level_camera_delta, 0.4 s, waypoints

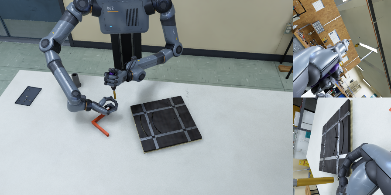R -168 995 913, 77 -6 64, 55 57 -61, 0, tips 17 39 107, 24 50 109, 6 44 67, -13 42 60. L -225 802 918, -97 -26 -2, -7 22 97, 0, tips 69 -94 79, 25 -47 84, 6 -36 73, -13 -37 72. Base. Camera 1087, 0 73 69, 100 0 0

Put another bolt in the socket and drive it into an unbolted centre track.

R500500500t501503499i500496497m500500500r500500500 L500505501499500500500t498498500i500501498m500499495r500499496 B500500500
